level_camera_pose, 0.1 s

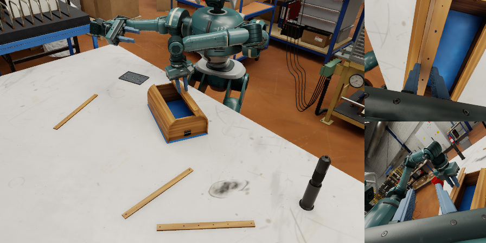R -203 491 1275, 90 0 -43, -37 50 -78, 40. L 11 669 1124, 15 99 6, -92 16 -35, 21. Base. Camera 1586, 1 60 80, 100 -1 0
R449623569590500457463550422040 L503667531515599506408516465021 B500500500

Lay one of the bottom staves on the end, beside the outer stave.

R449623569590500457463551422040 L500672532515599506408516465020
